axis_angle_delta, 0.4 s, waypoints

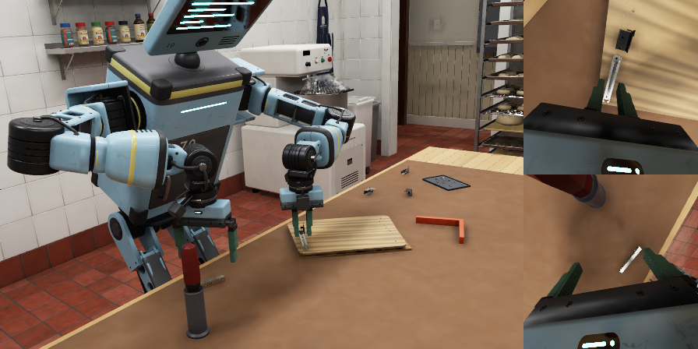R 431 -272 883, 1 0 -100, -90 -43 -1, 110. L 430 74 810, 1 0 -100, 72 70 1, 23. Base. Camera 1190 -922 1352, -64 71 -29, 75 65 -6

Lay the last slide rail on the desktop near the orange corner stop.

right position: -7.2 4.0 -3.8; rotation: 0.48 0.86 -0.19 0.1
left position: 0.0 0.0 0.0
base: 0.0 0.0 0.0
